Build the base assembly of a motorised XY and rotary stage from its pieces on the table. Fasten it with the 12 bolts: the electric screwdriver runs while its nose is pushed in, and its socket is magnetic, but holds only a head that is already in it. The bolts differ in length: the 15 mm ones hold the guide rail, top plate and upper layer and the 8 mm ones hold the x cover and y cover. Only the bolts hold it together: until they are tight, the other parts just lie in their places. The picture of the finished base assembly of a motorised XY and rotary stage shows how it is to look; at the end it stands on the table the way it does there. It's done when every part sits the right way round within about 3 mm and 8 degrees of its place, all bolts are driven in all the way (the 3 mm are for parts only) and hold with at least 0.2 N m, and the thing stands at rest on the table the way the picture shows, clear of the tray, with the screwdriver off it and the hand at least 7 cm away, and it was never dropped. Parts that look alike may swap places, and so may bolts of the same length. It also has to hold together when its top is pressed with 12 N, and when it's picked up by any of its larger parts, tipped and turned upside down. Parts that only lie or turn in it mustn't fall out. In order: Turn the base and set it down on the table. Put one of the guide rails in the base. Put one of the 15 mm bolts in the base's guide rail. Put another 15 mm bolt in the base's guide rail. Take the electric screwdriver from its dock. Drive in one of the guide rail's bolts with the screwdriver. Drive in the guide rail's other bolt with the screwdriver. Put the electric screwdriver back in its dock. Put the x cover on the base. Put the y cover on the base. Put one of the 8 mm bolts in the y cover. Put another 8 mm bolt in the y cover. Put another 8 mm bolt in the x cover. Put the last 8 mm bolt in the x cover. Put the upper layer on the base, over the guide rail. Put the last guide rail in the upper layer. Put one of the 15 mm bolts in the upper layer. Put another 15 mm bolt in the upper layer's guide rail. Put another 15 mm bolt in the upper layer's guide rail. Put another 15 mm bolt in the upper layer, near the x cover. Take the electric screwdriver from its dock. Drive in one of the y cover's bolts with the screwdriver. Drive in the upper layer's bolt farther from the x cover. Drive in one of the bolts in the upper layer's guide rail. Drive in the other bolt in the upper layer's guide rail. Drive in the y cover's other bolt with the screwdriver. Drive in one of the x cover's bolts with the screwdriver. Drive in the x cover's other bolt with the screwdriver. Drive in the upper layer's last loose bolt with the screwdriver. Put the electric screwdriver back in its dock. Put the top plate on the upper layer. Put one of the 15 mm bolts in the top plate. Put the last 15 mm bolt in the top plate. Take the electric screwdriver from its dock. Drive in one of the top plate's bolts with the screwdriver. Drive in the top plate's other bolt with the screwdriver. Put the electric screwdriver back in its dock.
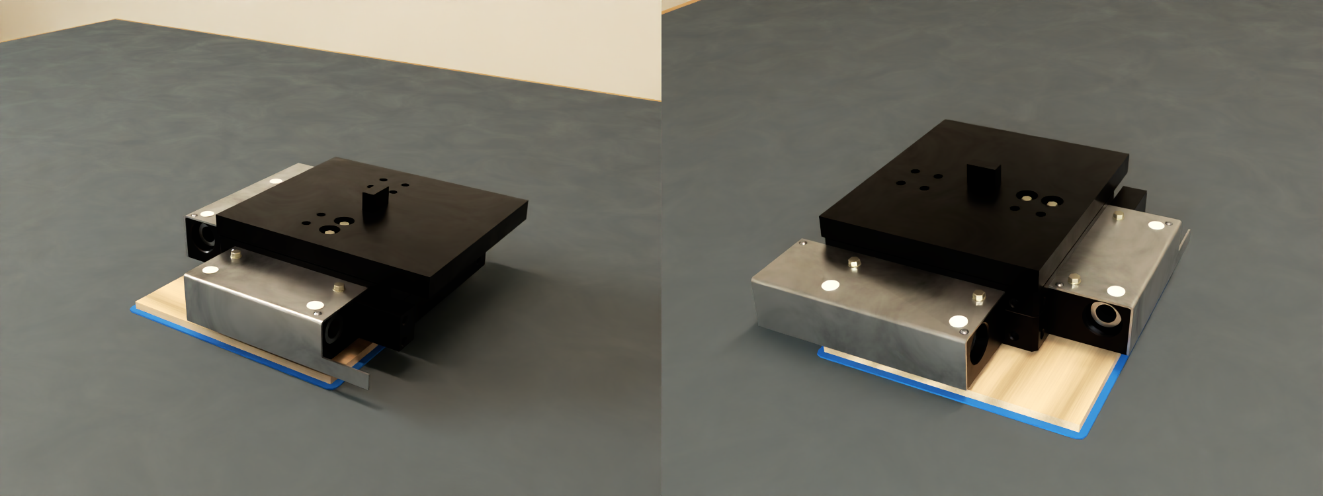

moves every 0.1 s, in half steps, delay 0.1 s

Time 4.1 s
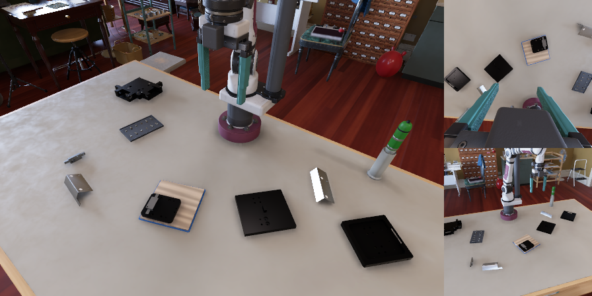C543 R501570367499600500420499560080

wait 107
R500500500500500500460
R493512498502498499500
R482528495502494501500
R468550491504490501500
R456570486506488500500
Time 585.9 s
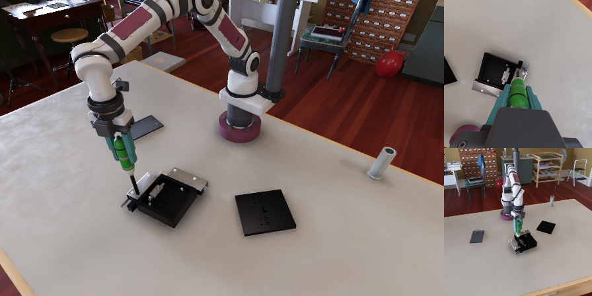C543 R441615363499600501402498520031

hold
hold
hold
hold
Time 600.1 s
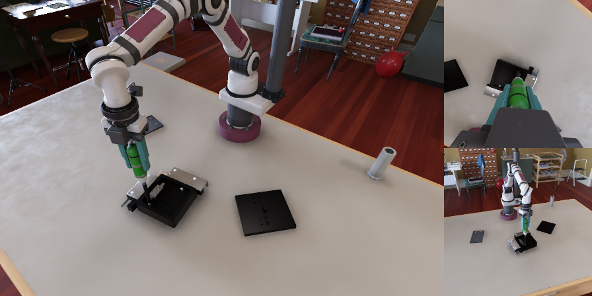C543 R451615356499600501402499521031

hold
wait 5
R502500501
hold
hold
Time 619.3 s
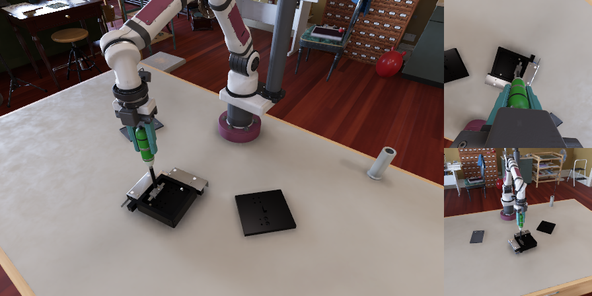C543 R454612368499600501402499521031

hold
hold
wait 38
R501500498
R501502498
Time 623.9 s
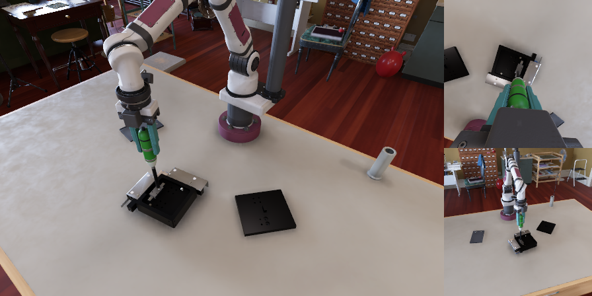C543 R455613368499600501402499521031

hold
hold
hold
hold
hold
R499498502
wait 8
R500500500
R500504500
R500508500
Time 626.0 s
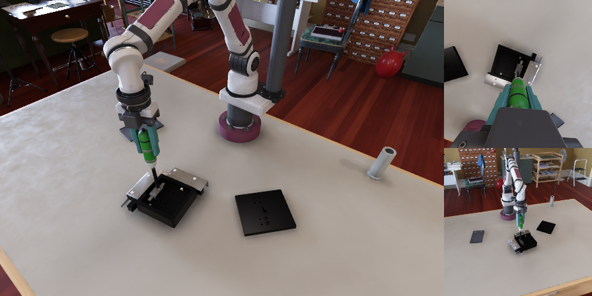C543 R454614369499600501402499521031

R500508500
hold
R501506502501500502500
hold
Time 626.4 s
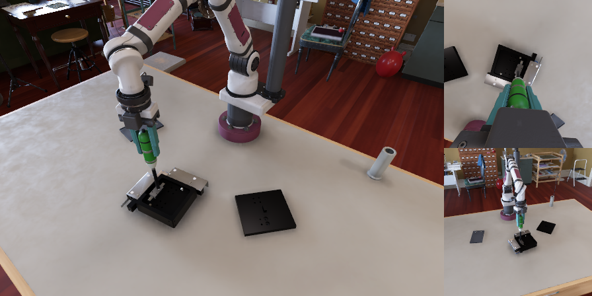C543 R454614369499600501402499521031

R500506500
hold
R498508501
hold
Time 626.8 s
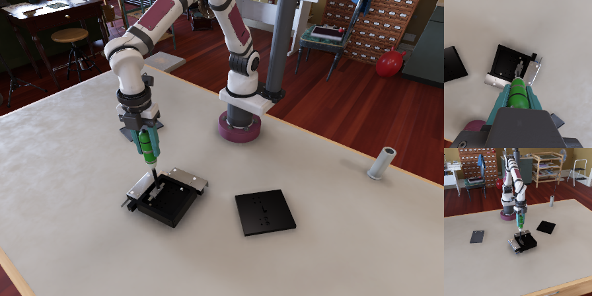C543 R455615368499600501402499521031

hold
R501506502
hold
R500508500
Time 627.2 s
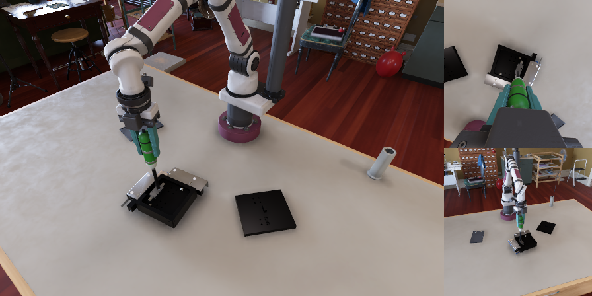C543 R455615369499600501402499521031

hold
hold
hold
hold
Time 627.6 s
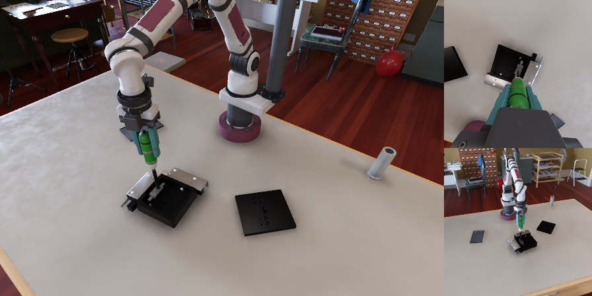C543 R455615368499600501402499521031

hold
R499508502
hold
hold
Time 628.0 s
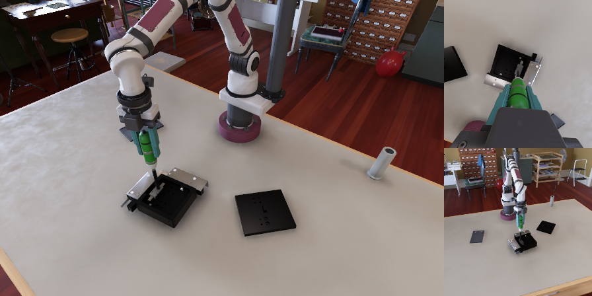C543 R454615369499600501402499521031

R500506500
hold
hold
hold
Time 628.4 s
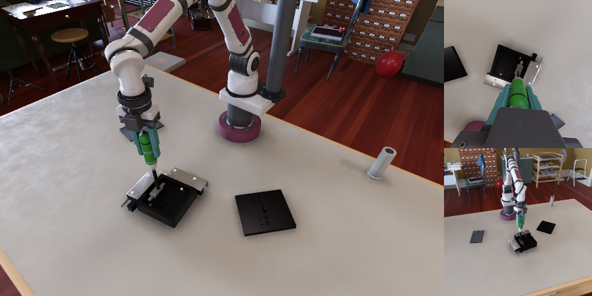C543 R455615368499600501402499521031

hold
hold
R499508502
hold
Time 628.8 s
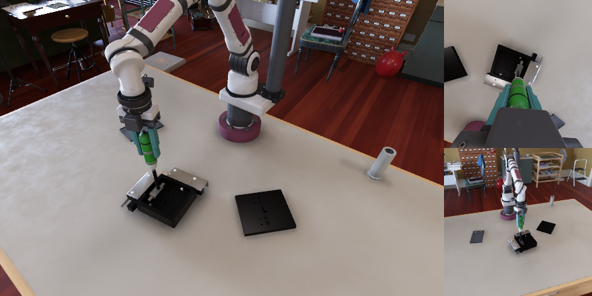C543 R455616369499600501402499521031

R500506500
hold
hold
hold
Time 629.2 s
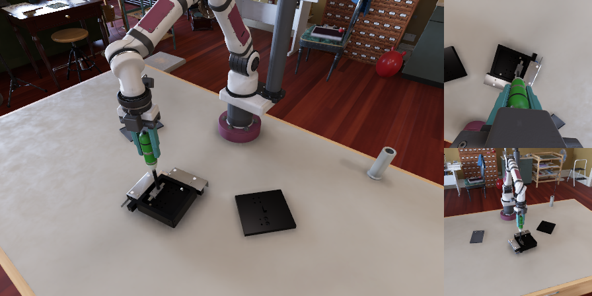C543 R455616368499600501402499521031

R499508502
hold
hold
R500506500
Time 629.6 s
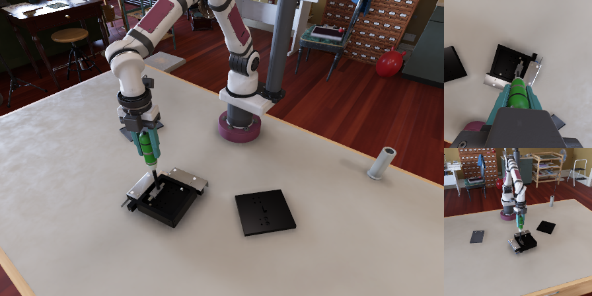C543 R454616369499600501402499521031

R500508500
hold
hold
hold
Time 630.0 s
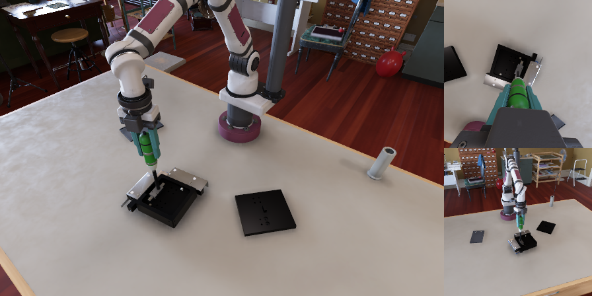C543 R455616369499600501402499520031

hold
hold
hold
hold
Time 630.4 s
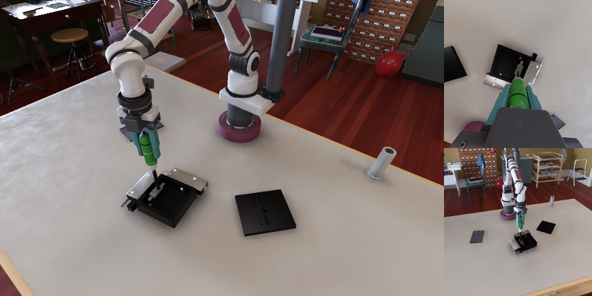C543 R455616369499600501402499520031

hold
hold
hold
hold
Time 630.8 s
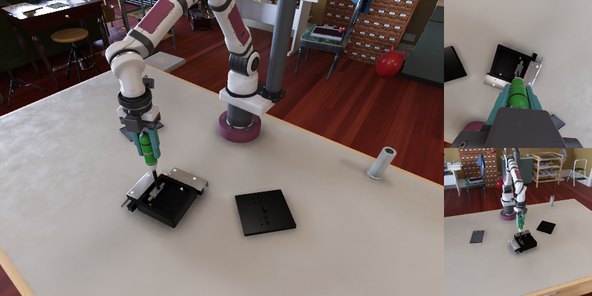C543 R455616369499600501402499521031

R499496502
R499486502
R499482504
R495478510
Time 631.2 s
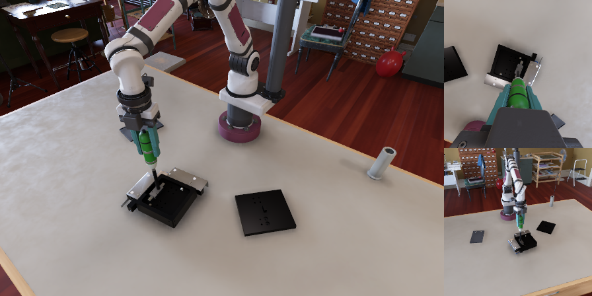C543 R454614369499600501402499521031

R485484527
R476492543
R476496545
R482500537
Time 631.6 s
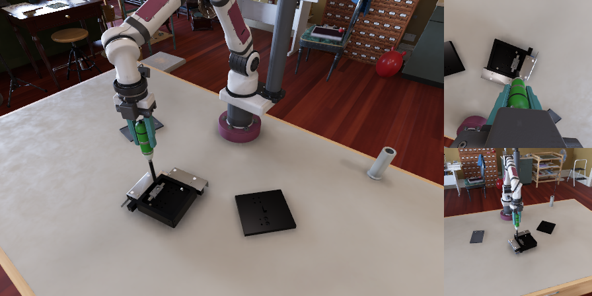C543 R450612377499600501402499520031

R489504520
R496504507
R499502502
hold
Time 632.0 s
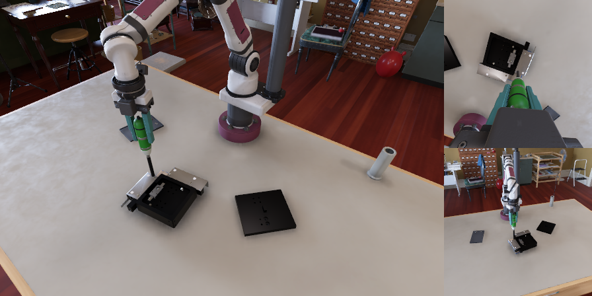C543 R449613379499600502402498521031

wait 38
R502500499
R502502499
hold
hold
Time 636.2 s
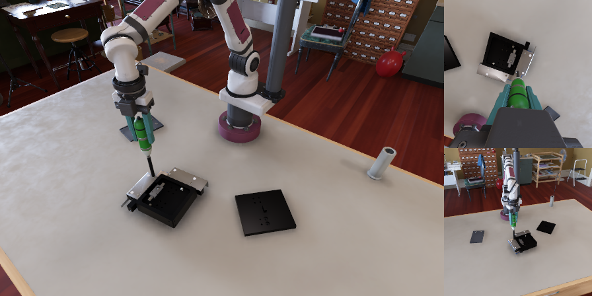C543 R449613379499600502402498521031

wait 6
R500502500
R500506500
R500506500
R500506500
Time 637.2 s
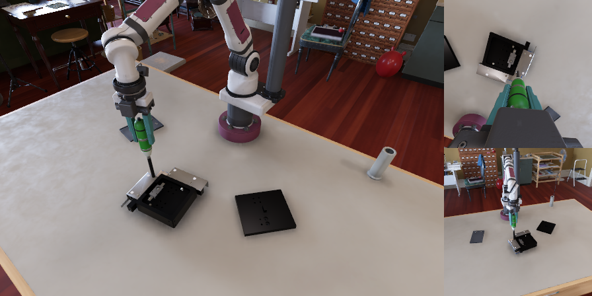C543 R449614379499600501402499521031

R500508500
hold
R500506500
hold
